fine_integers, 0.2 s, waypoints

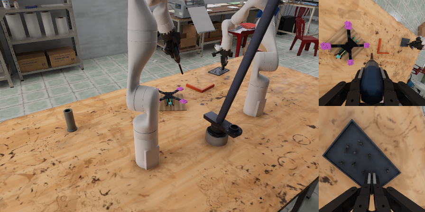R 560 -632 788, 0 0 -100, 84 -54 0, 2. L 376 -33 1062, 11 -45 -89, 27 -84 46, 34. Camera -542 664 1433, 72 -47 -52, -55 -84 0
56028,-63194,78822,-27556,-15075,-62,174,37562,-3305,106227,26281,4018,559,3385

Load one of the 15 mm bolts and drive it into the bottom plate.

55734,-62024,81410,-27556,-15071,-79,0,37549,-3297,106330,26399,3993,560,2403
